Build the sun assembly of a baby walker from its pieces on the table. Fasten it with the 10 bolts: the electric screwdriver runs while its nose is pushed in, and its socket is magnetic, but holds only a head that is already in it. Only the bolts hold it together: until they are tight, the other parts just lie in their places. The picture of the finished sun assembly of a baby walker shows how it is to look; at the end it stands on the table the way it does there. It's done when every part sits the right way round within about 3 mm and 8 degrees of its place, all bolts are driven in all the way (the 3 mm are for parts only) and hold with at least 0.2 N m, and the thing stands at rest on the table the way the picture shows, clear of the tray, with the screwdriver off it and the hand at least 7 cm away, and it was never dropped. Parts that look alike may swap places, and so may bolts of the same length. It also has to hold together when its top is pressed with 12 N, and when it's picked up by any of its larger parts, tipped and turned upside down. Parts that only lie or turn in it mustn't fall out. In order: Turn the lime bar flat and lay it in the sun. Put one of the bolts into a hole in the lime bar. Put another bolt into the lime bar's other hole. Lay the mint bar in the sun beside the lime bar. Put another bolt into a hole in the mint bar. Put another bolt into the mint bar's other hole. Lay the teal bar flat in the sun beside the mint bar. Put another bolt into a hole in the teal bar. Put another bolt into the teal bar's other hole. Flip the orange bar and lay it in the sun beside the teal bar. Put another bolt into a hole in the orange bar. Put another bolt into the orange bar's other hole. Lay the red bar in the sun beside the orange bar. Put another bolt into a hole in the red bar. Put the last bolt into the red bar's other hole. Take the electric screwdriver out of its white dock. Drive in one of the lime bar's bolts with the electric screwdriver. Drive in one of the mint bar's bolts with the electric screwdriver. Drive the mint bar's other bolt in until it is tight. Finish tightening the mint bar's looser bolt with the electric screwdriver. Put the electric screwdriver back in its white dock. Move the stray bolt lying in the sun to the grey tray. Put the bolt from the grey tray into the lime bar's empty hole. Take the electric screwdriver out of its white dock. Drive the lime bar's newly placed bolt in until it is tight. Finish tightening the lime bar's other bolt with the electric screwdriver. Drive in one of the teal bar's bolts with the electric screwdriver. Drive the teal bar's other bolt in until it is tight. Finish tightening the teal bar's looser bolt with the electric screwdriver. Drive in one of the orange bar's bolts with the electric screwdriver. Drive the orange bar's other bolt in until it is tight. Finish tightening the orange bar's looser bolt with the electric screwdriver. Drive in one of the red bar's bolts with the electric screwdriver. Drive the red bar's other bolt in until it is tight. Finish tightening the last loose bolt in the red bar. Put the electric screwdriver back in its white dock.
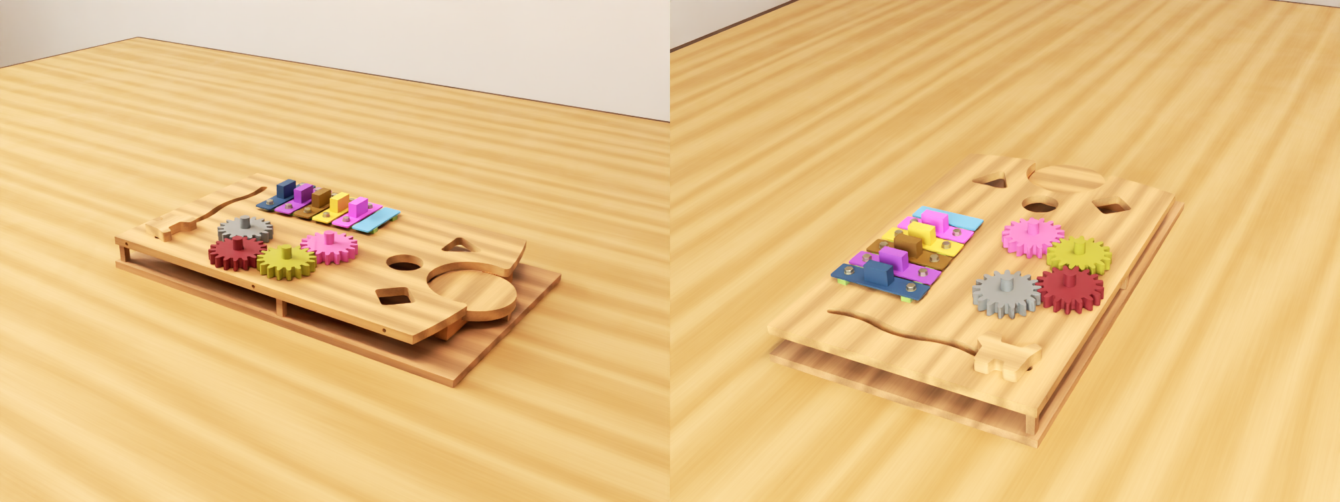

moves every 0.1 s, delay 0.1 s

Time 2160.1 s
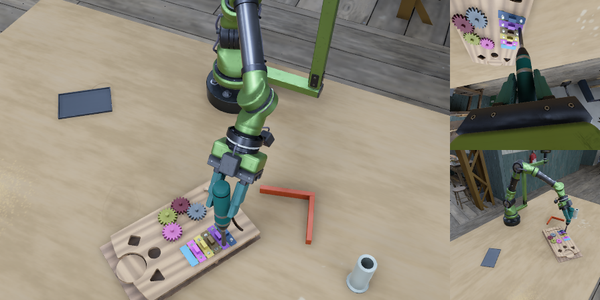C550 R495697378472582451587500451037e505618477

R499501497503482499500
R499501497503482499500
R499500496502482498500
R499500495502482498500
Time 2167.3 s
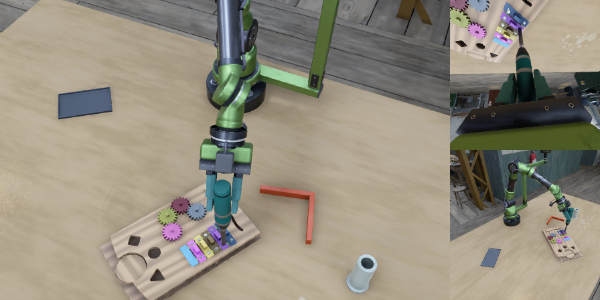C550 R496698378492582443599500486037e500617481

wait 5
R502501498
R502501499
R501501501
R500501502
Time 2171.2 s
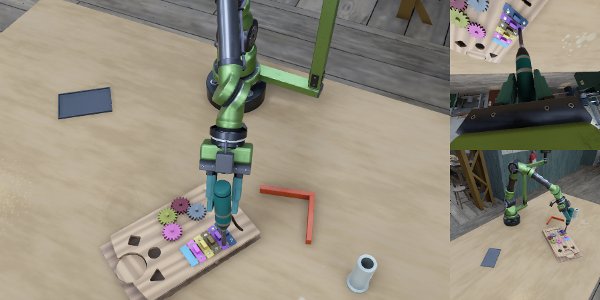C550 R496698378492582443599500486037e500617481

hold
hold
hold
hold
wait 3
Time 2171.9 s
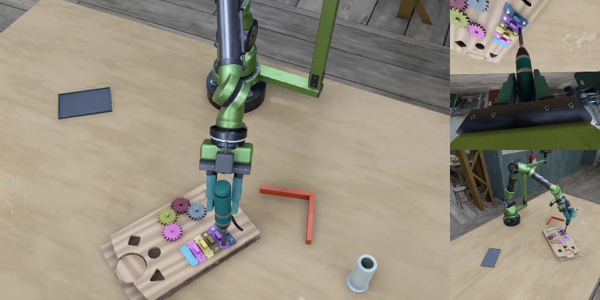C550 R496698378492582443599500486037e500617481

hold
hold
hold
hold
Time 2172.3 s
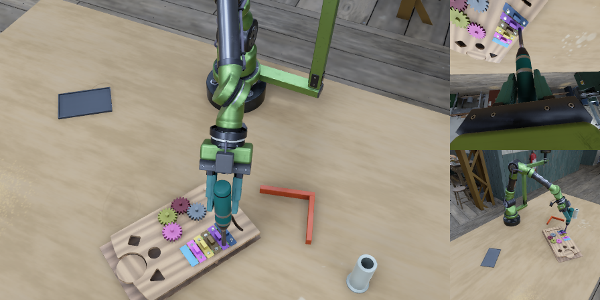C550 R496698378492582443599500486037e500617481

hold
hold
hold
hold
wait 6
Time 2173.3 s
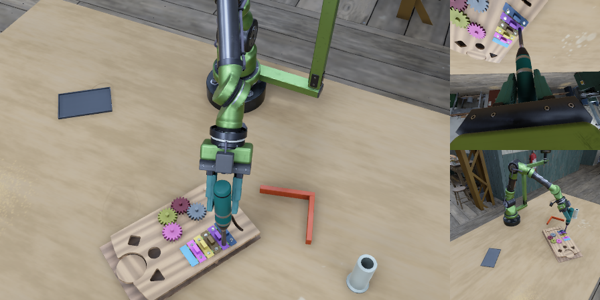C550 R496698378492582443599500486037e500617481

hold
hold
hold
hold
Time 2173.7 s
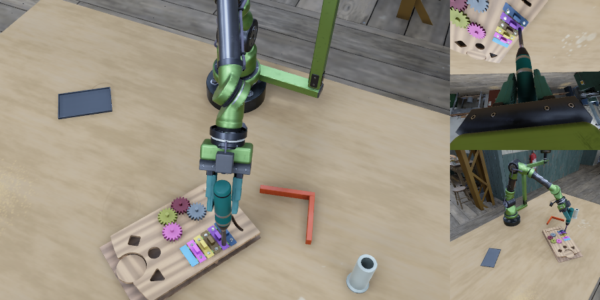C550 R496698378492582443599500486037e500617481

hold
hold
R500501500
R500502501
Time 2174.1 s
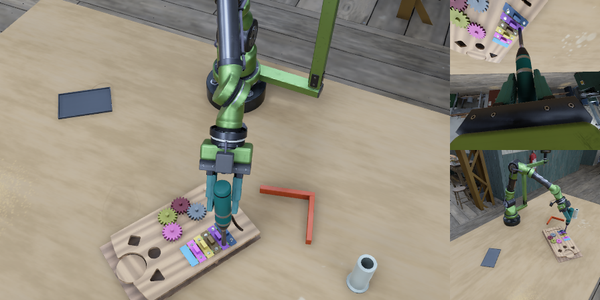C550 R496698378492582443599500486037e500617481

R501504501
R501506501
R500506501
R500506501
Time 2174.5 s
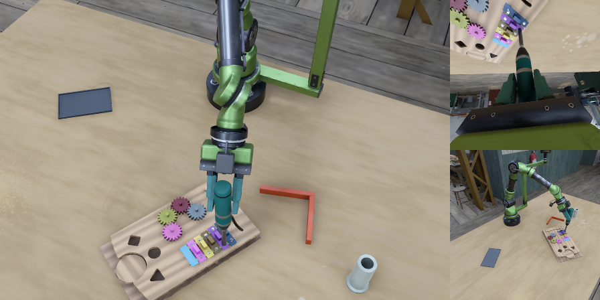C550 R496698379492581443599500486037e500617481

R500506501
R500506501
R500506501
R500506501
